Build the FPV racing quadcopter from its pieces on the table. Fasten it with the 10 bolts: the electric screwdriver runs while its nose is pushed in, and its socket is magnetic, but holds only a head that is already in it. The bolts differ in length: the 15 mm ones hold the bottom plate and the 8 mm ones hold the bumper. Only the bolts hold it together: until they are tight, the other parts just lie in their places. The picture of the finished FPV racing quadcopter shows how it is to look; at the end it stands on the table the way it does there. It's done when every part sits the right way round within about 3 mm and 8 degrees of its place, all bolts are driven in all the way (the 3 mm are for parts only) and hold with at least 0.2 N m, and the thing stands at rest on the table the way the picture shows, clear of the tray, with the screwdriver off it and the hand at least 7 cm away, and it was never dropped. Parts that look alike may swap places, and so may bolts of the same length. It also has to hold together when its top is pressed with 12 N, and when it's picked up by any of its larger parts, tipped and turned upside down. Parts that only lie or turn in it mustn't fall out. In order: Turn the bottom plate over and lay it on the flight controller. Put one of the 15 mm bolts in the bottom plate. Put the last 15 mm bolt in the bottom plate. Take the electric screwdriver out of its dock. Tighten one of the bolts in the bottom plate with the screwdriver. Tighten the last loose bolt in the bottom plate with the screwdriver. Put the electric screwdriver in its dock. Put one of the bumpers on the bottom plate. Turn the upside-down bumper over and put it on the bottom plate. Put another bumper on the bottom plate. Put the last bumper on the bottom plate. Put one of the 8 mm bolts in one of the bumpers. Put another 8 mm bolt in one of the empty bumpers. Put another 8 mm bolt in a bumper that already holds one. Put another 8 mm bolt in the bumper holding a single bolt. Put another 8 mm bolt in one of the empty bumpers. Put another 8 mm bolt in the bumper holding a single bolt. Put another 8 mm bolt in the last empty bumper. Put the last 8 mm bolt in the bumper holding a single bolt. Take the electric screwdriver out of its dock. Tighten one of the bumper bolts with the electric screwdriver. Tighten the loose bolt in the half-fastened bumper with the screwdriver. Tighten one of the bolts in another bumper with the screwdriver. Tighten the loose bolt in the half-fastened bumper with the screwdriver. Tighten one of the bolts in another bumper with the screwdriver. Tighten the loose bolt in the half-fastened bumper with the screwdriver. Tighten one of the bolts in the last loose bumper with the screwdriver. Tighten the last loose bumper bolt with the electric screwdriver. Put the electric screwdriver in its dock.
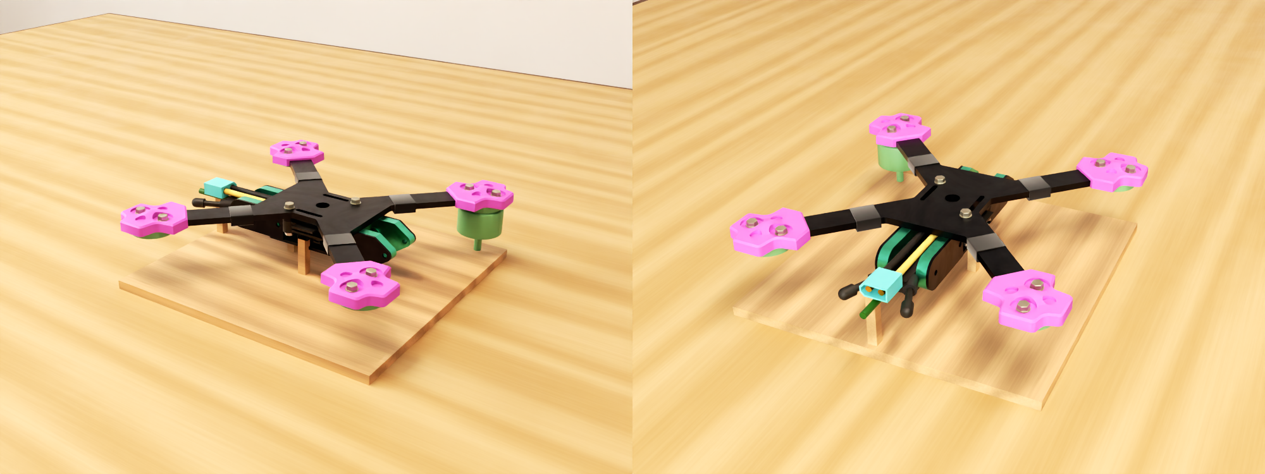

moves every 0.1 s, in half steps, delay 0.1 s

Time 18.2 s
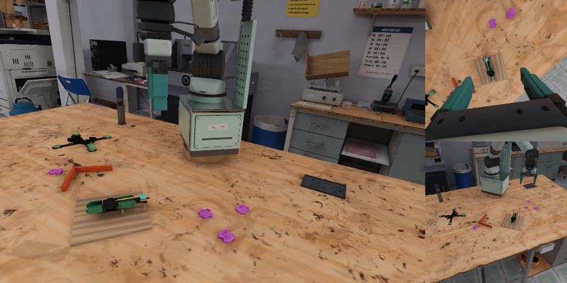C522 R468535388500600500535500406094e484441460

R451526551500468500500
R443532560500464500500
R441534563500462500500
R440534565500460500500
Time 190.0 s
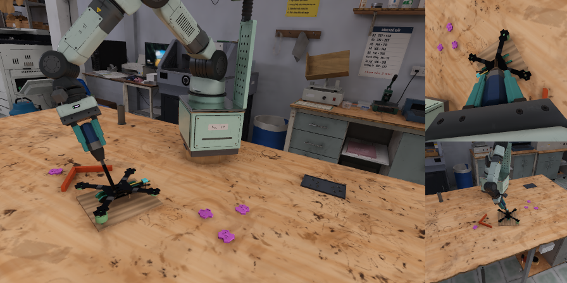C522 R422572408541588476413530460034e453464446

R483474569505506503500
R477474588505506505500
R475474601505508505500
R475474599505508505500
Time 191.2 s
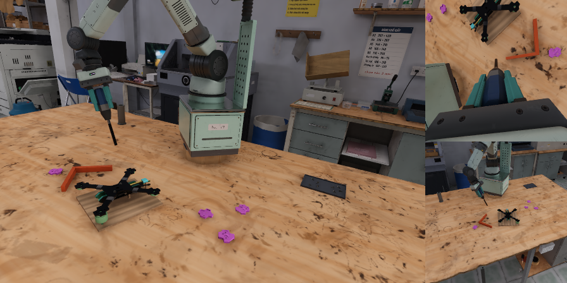C522 R408559461528594480406524477034e451449467

R475484599507508505500
R475482599507508505500
R475482599505508505500
R477484597505508505500
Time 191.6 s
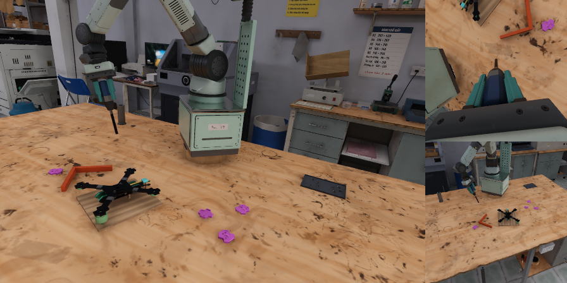C522 R403556481524596483404521483034e449447474

R477488597505508505500
R475490597507508507500
R475490599507508507500e475508527
R475488601505508507500
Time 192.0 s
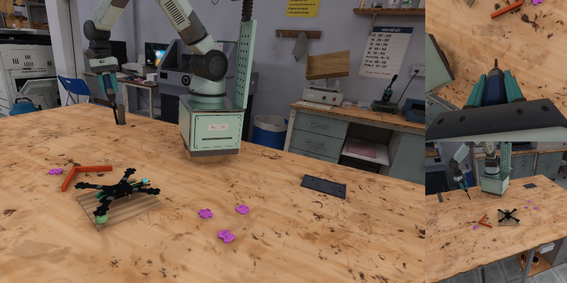C522 R398554501519597485402517490034e445447481

R475488601505508505500
R477490600507508505500
R479492598507508505500
R479492598505508507500
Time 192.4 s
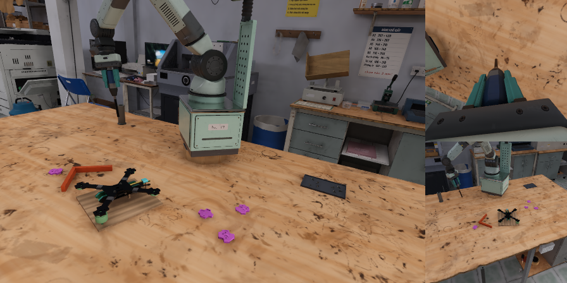C522 R393552525514598489401513497034e438450490

R476490595505508507500
R476490595505508507500e471522537
R475492591507508505500
R474496595507508505500
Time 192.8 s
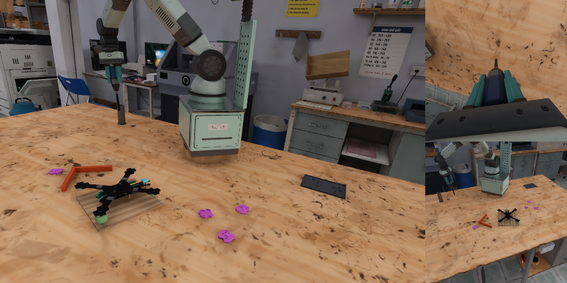C522 R388550544508599492400509503034e432454498

R474498595505508507500
R475498597505508507500
R475500597507508507500
R475502597507508505500
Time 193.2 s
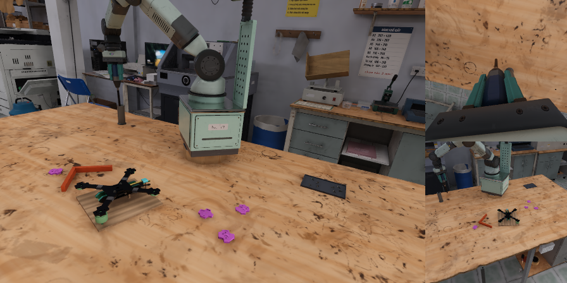C522 R383550564504600496401505509034e426460509

R475504597505508507500
R478504582505506505500
R484504562505506505500
R491502535
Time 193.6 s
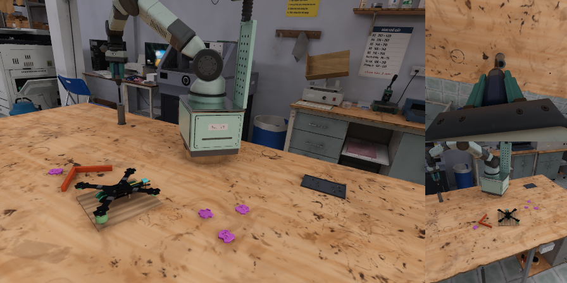C522 R378551581501600499401501514034e422466519

hold
hold
hold
R500498500
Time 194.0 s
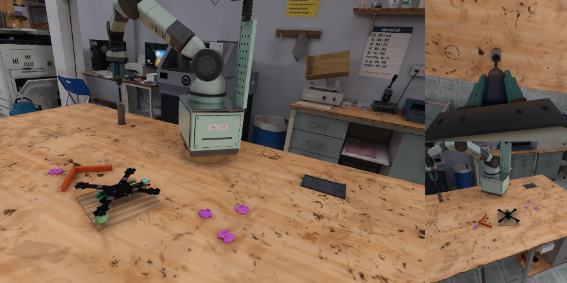C522 R377551585500600500401500515034e422468522

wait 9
R500504500
R500512500
R500530500
R498546500
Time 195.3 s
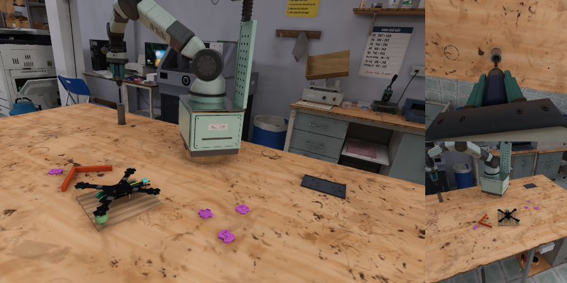C522 R377553585500600500401500515034e421468522

R498562500
R500570502
R500570500
R500570498
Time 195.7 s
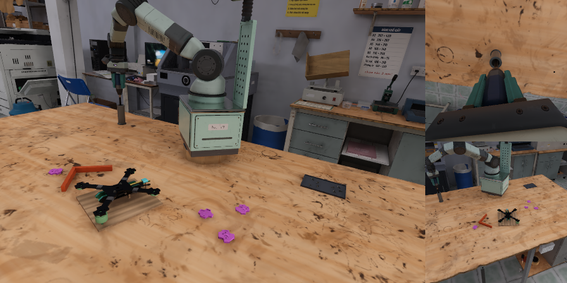C522 R377569585500600500401500515034e417475524

R500558500
R502548500
R502532502
R500520500
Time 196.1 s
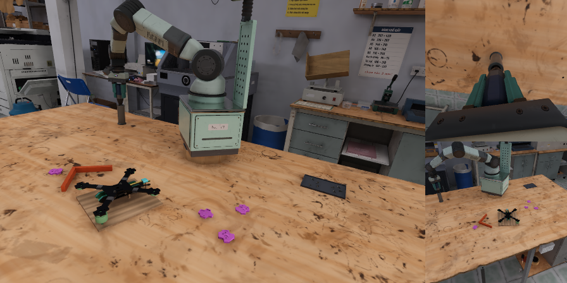C522 R377578585500600500401500515034e415480525

R500512500
R498506500
hold
hold
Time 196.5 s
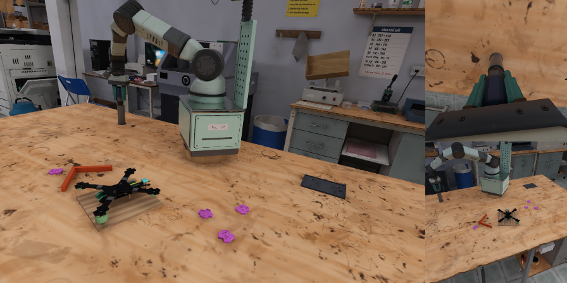C522 R377581585500600500401500515034e415482526

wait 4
R498500502500500502516
hold
hold
hold
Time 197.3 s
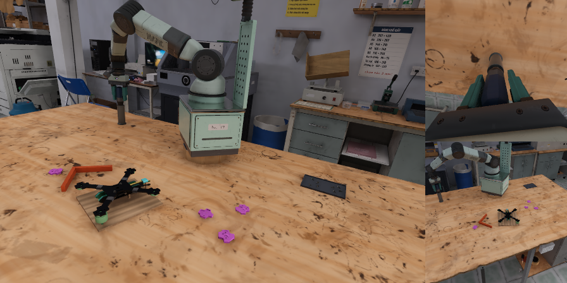C522 R377581586499600500401499515050e415481526

hold
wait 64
R500494500
R502484500
R500466500
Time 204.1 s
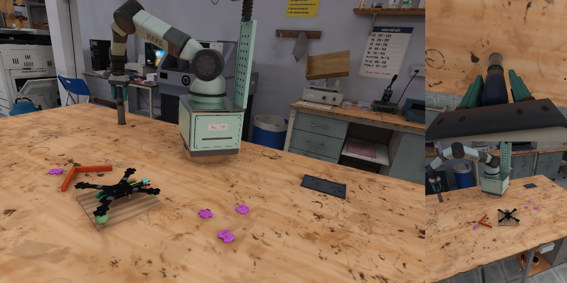C522 R377580585499600500401499515050e415480526

R500448500
R499432496
R498426490500498498500
R496436470500492498500
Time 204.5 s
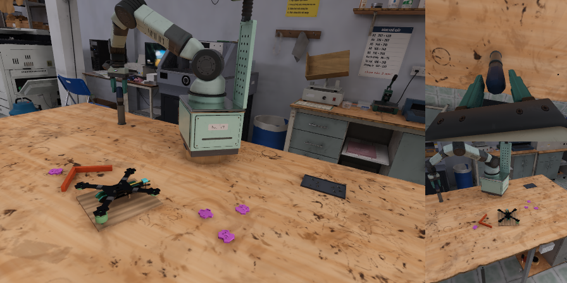C522 R377567585499600500401499515050e418474523

R496458450500488500500
R494482428500482500500e509470443
R492500412500478500500
R490514398500474500500
